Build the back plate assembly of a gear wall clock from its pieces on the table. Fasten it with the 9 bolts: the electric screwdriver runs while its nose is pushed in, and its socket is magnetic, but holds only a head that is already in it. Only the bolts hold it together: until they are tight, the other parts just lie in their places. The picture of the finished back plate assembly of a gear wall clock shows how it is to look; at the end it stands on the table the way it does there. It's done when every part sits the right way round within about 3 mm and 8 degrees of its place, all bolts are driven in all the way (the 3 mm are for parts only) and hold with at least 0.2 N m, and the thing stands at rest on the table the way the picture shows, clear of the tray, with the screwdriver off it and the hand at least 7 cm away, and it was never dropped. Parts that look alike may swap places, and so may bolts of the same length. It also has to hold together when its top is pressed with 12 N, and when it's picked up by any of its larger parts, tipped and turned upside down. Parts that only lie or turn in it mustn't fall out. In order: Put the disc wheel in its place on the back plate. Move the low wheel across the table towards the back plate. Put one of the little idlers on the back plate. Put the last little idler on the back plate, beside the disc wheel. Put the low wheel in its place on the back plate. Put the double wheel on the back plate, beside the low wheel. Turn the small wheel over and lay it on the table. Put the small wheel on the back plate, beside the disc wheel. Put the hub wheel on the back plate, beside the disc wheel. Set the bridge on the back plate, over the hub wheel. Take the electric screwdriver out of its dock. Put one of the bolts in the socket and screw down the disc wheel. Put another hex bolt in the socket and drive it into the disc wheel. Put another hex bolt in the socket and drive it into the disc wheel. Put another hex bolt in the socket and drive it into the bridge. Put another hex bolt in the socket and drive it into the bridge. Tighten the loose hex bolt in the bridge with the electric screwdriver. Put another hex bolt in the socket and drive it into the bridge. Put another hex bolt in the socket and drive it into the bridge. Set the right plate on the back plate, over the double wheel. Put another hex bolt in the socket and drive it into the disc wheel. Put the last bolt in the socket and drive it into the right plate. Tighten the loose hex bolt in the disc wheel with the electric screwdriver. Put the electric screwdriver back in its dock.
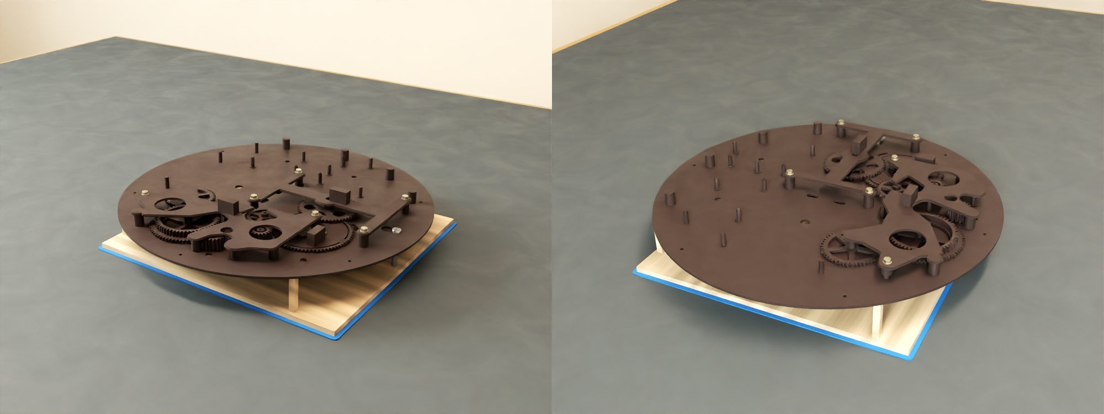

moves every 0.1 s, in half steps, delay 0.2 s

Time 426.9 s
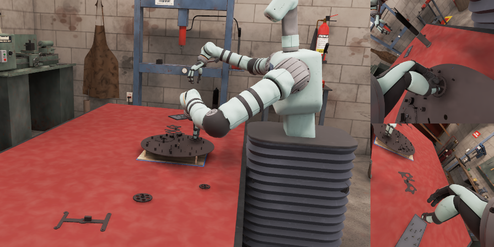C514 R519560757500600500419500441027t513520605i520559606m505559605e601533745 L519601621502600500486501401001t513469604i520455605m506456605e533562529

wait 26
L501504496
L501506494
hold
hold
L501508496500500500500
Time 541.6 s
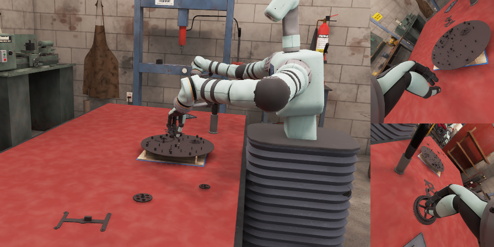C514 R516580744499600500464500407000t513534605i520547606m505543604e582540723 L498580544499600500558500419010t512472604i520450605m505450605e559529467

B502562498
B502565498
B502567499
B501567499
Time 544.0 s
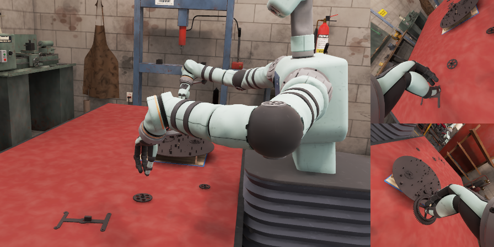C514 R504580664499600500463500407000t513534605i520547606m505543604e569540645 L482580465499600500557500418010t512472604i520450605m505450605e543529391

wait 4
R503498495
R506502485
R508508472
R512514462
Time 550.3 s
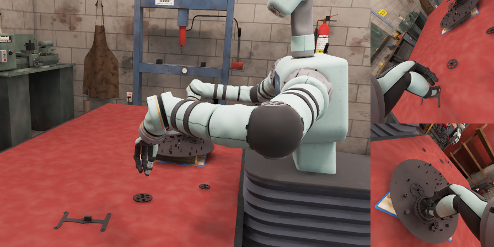C514 R512600634499600500464500407000t512535604i520547606m505543605e589556645 L482580465499600500557500418010t512472604i520450605m505450605e543529391

R503502504489504496500
R503502504489504496500
hold
hold
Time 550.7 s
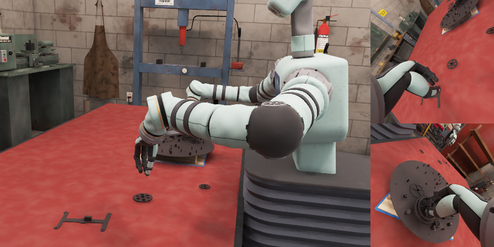C514 R512600635502600493461494408000t512535604i520547606m505543605e588557645 L482580465499600500557500418010t512472604i520450605m505450605e543529391

hold
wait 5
R500500498
R497502496
R498502498500502500500
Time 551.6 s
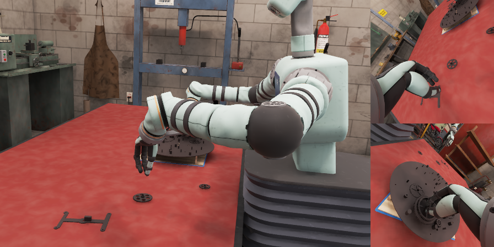C514 R512601635502600492460493408000t512535604i520547606m505543605e588557644 L482580465499600500557500418010t512472604i520450605m505450605e543529391

R502502500
hold
hold
hold
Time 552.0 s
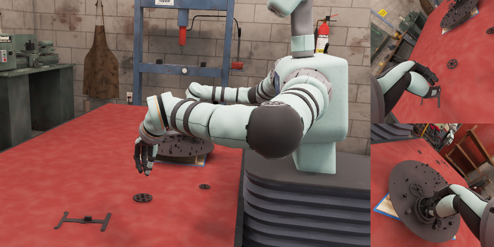C514 R511602635503600492460493409000t512535604i520547606m505543605e587557644 L482580465499600500557500418010t512472604i520450605m505450605e543529391

hold
hold
hold
hold
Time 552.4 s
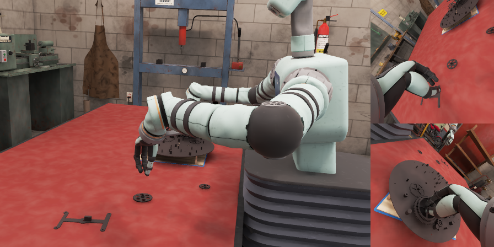C514 R511602635502600492460493409000t512535604i520547606m505543605e587557644 L482580465499600500557500418010t512472604i520450605m505450605e543529391

hold
hold
hold
hold
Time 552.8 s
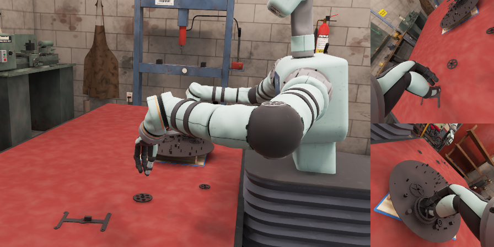C514 R511602635502600492460493409000t512535604i520547606m505543605e587557644 L482580465499600500557500418010t512472604i520450605m505450605e543529391

hold
hold
hold
hold
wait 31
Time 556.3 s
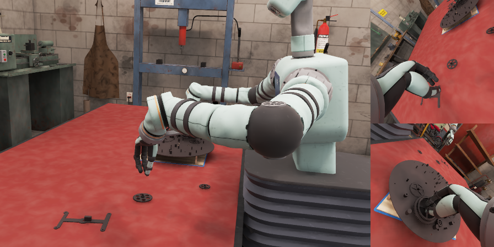C514 R511602635502600492460493409000t512535604i520547606m505543605e587557644 L482580465499600500557500418010t512472604i520450605m505450605e543529391

R502498498
R502502498503500495500
R502504498503504493500
R504502499501512496500
R504500499500520498500
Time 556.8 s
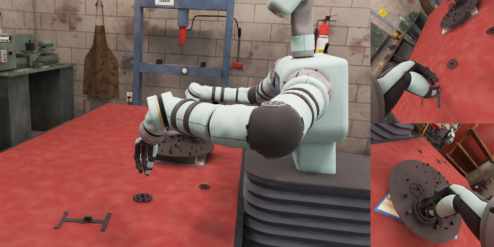C514 R511603635505600493458496409000t512535604i520547606m505543605e587557644 L482580465499600500557500418010t512472604i520450605m505450605e543529391

R504500497500524500500
R504500497500522502500
R504498497500514500500
R502496498500514500500
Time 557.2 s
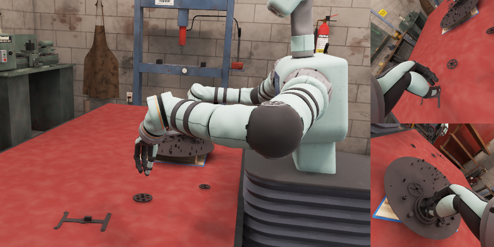C514 R512603635504600492444496417000t512535604i520547606m505543605e591558644 L482580465499600500557500418010t512472604i520450605m505450605e543529391

R504498497500524500500
R504498497500526500500
R504498499500516500500
R504498499500514500500
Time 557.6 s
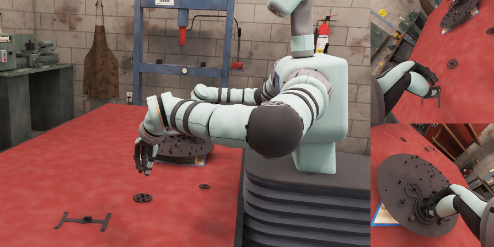C514 R512603635503600492432496427000t512535604i520547605m505543605e595558645 L482580465499600500557500418010t512472604i520450605m505450605e543529391

R504498497500524500500
R503498495500526502500
R502496498500516502500
R502496498500514500500
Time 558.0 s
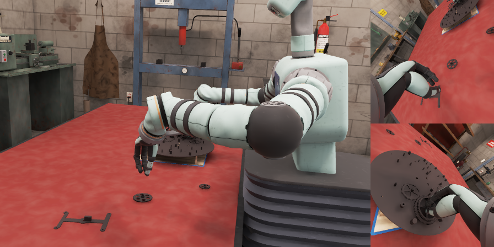C514 R512604634502600492421496438000t512535604i520546605m505543605e600558645 L482580465499600500557500418010t512472604i520450605m505450605e543529391

R502498500500524500500e515506495
R504498499498526500500
R502496498500516500500
R502498498500514500500
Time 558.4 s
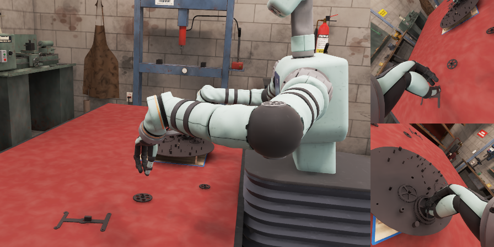C514 R512604634500600491413496451000t512535604i520547605m505543605e603558644 L482580465499600500557500418010t512472604i520450605m505450605e543529391

R502498498500524500500
R504498497500526502500
R504496499500516502500
R504498499500514500500
